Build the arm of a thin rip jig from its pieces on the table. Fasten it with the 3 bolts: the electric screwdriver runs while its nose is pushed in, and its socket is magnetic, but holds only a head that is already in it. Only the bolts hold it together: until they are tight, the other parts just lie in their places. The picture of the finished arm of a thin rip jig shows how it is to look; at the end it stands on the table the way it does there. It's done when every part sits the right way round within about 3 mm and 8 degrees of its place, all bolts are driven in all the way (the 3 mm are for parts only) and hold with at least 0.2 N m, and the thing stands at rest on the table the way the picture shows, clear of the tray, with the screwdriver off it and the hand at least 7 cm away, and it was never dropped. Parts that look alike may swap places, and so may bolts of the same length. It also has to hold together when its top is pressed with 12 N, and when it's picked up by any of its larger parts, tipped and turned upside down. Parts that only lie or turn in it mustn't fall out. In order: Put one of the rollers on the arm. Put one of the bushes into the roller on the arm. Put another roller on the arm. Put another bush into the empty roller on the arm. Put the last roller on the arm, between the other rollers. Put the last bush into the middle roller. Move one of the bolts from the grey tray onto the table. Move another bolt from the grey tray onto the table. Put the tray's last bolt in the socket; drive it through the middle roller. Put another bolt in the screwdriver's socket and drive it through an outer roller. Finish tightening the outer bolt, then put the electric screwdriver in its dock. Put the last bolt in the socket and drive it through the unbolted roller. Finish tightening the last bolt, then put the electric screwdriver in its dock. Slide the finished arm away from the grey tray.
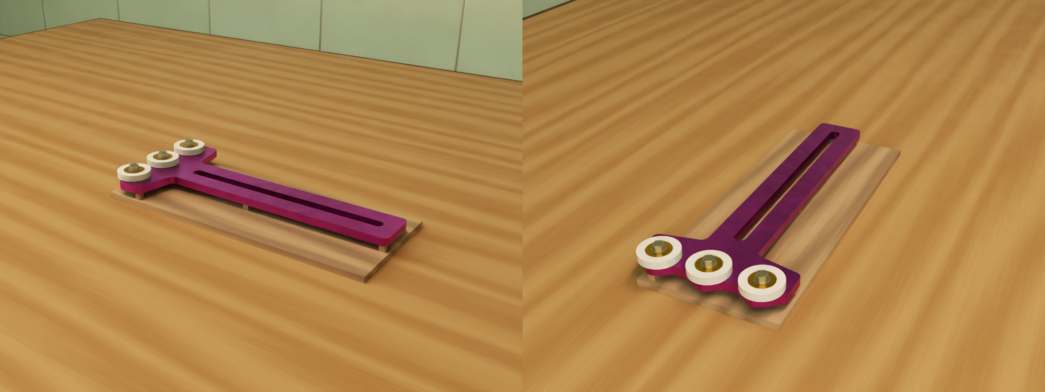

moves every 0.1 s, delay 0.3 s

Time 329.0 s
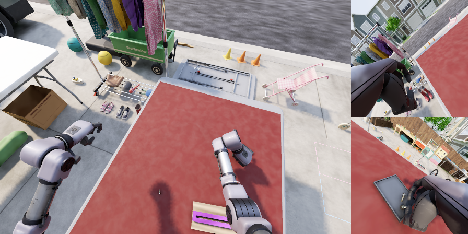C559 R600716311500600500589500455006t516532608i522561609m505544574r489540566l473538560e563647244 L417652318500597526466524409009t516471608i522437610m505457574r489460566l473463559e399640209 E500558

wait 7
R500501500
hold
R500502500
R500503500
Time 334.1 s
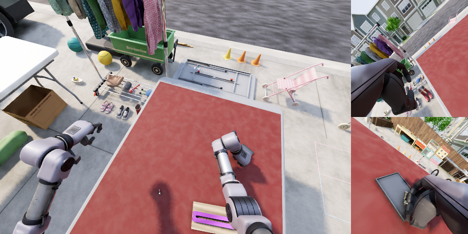C559 R601719311500600500590500456000t516538608i521552609m505544568r489540560l473538555e563646246 L417652319500597526466524409009t516471608i522437610m505457574r489460566l473463559e399639209 E500558

Rm500501498l500501498
Rr500502499
Rm500501499l500501499
hold
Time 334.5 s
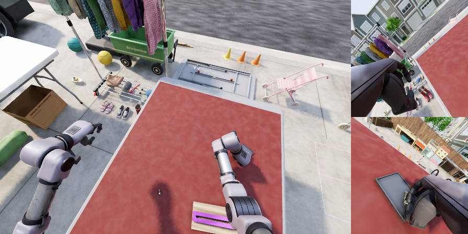C559 R601719311500600500590500456000t516538608i521552609m505544564r488541557l473539552e563646246 L417652319500597526466524409009t516471608i522437610m505457574r489460566l473463559e399639209 E500558

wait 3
Rt501505498i500494496
Rt501508497i499492495m500500501
hold
Ri499491495
Ri499491494
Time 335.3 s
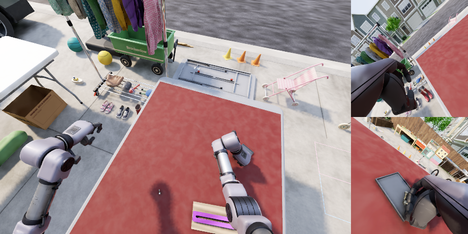C559 R601719311500600500590500456000t516538608i521552609m505545562r488543556l472540551e563646246 L417652319500597526466524409009t516471608i522437610m505457574r489460566l473463559e399639209 E500558

Rm500500499
hold
hold
hold
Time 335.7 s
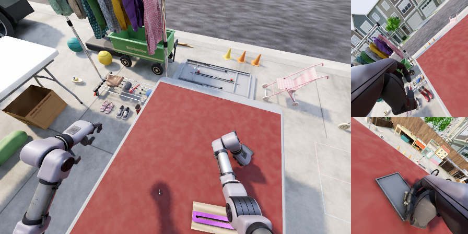C559 R601719311500600500590500456000t515539608i521551610m505545563r488543556l472540551e563646246 L417652319500597526466524409009t516471608i522437610m505457574r489460566l473463559e399639209 E500558

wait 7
Rt503507497
hold
hold
hold
hold
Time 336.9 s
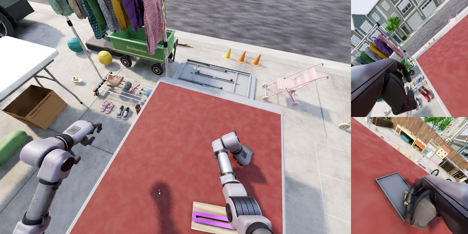C559 R601719311500600500590500456000t515539608i521551610m505545562r488543556l472540551e563646246 L417652319500597526466524409009t516471608i522437610m505457574r489460566l473463559e399639209 E500558

hold
hold
hold
hold
hold
hold
hold
hold
hold
hold
Ri499491493
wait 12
R500499500
R500497500
R500494500
R499491500t503507497
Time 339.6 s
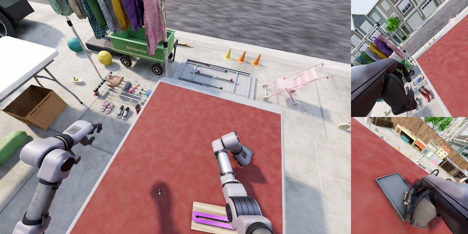C559 R601719311500600500590500456000t515539607i521551609m505545562r488543556l472540551e563646246 L417652319500597526466524409009t516471608i522437610m505457574r489460566l473463559e399639209 E500558

R499489499500498500500
R498489499500495500500
R498489498500493500500
R497489497500490500500
